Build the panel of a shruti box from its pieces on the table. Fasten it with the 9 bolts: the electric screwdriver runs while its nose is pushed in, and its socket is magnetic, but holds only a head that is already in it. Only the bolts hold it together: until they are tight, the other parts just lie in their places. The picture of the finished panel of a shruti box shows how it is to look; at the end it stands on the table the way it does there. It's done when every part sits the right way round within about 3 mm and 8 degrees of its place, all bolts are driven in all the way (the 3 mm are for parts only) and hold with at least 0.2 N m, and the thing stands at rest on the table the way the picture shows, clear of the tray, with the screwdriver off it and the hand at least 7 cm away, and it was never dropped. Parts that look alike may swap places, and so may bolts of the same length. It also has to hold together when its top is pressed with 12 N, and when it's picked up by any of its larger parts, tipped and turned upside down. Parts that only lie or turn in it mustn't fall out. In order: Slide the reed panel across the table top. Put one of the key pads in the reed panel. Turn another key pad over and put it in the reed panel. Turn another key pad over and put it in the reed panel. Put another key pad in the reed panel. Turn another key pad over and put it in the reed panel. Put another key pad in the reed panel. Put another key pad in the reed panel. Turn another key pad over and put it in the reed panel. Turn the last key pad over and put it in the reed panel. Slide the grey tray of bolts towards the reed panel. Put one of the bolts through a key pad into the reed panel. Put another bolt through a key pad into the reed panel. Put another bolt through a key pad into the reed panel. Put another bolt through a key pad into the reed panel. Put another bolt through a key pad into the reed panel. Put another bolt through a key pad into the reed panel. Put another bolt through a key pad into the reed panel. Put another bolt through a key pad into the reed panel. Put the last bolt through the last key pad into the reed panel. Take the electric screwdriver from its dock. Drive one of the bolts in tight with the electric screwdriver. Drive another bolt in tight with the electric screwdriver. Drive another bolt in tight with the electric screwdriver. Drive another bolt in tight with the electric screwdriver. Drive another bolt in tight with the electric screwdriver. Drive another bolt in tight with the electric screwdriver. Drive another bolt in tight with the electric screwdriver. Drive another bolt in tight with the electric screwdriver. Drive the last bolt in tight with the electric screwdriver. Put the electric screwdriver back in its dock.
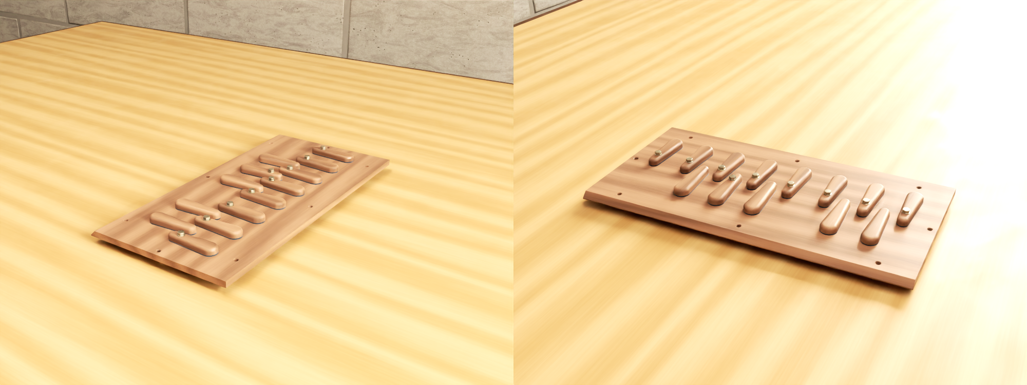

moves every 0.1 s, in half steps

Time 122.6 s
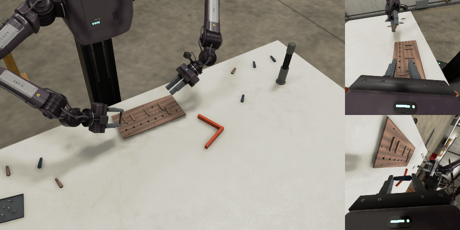C547 R451756487577544547513418556049e335690486 L494753519421540454457517589032e545682619

R573464573577520476500 L418466446488492577500
R565464566572514479500 L428474457492494562500
R548474548554508483500 L438484463495496536500
R528484531534504488500 L446492471
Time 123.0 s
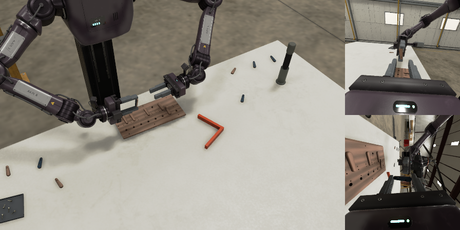C547 R466749500586506551503400508049e339704489 L478748508414500449449500586032e543697610

R511492514517500494500 L457496476
L467498483
L482498491
hold
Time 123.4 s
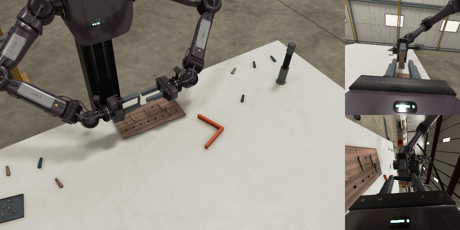C547 R467748502586500551500400500049e341707490 L471748504414499449449500586032e542700606

hold
hold
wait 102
L498500501503500501500
L495500498506500504500
